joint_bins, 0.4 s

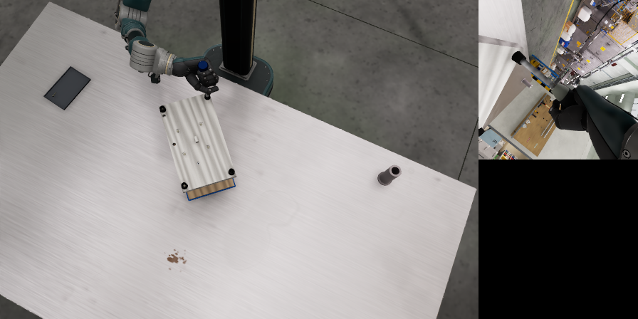R joints 35 12 -37 108 94 -66 -138, 440 191 289, 43 90 -9, -90 41 -15, 0, tips 35 65 102, 20 39 66, 6 37 66, -10 34 62, -22 33 58. Torso joints 691. Base. Camera 885 477 1310, -28 -13 -95, -44 90 1

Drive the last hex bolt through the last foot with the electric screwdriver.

128 128 128 128 128 128 128 0 128 128 128 128 128 128 128 128 128 128 128 128 128 128 128 128 128 128 128
